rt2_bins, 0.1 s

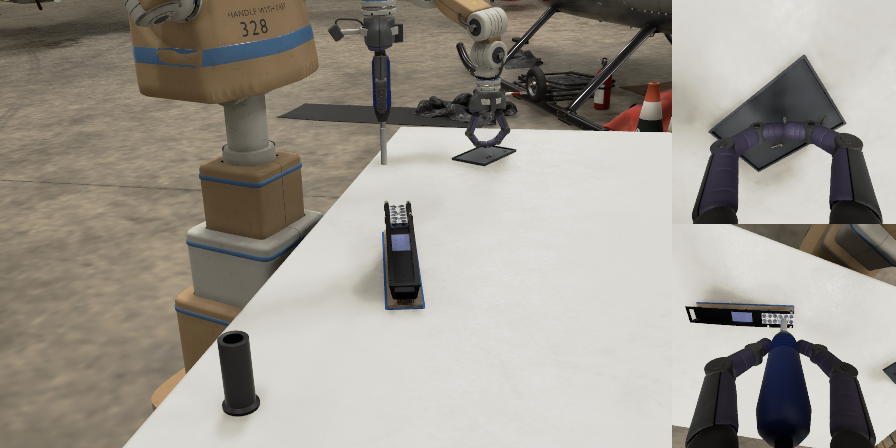R 469 -184 265, 0 0 -100, -48 88 0, 26, tips 0 -22 146, 0 21 146. L 444 404 17, 0 -1 -100, 73 69 -1, 0, tips 0 6 129, 0 -5 130. Base. Camera 1106 -1340 558, -51 78 -37, 85 52 -6

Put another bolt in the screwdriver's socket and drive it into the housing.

0 128 128 128 128 128 128 233 128 128 128 128 128 128 126 118 129 122 128 144 255 128 128 128 128 128 128 128 128 128
